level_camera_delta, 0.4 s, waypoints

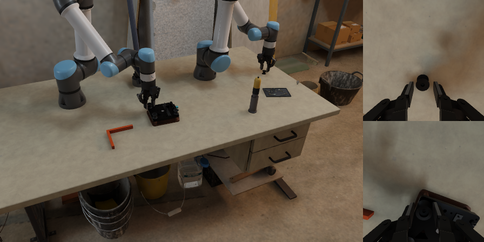R -160 891 1388, 0 100 0, 76 0 65, 37. L 560 913 1872, -1 100 -1, -65 0 76, 40. Camera 1715, 1 59 81, 100 -1 0

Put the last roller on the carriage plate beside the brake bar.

L501517499500500500500
